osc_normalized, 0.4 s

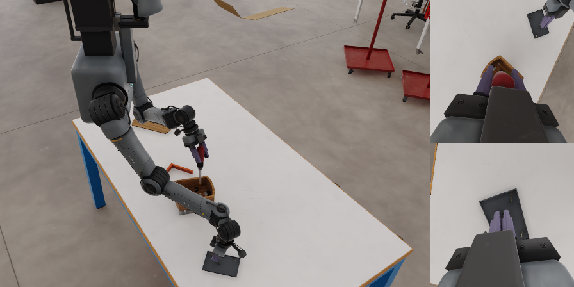R 434 -465 806, -22 11 -97, 42 91 1, 8. L 388 -116 1055, 33 -34 -88, -74 -68 -1, 39. Base. Camera 326 -1477 2277, 7 76 -64, 100 -7 3

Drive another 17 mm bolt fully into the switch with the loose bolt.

[-0.006, 0.004, -0.051, -0.011, 0.008, 0.000, 0.81, 0.000, 0.000, 0.000, 0.000, 0.000, 0.000, 0.99, 0.000, 0.000, 0.000]
